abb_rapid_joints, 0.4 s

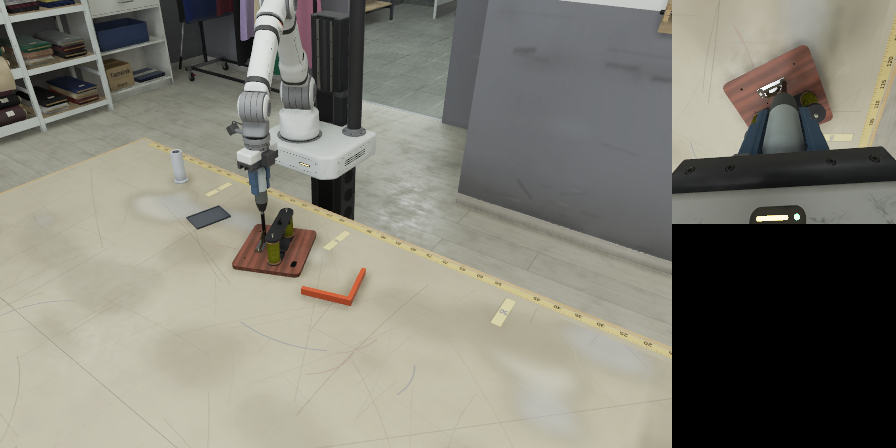R joints -29 28 98 -1 54 -65, 535 261 185, 0 -1 -100, -100 -8 0, 34. Torso joints 455. Base. Camera 1359 1109 844, -67 -49 -55, -59 81 0
MoveAbsJ [-28.9,28.4,98.3,-0.7,53.8,-64.9], vmax, fine, tool0;
g_MoveTo 34.3;
Set_torso [455.0];
Set_base [0.0,0.0,0.0];

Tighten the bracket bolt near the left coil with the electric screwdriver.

MoveAbsJ [-28.9,28.7,98.6,-0.9,53.2,-64.8], vmax, fine, tool0;
g_MoveTo 0.0;
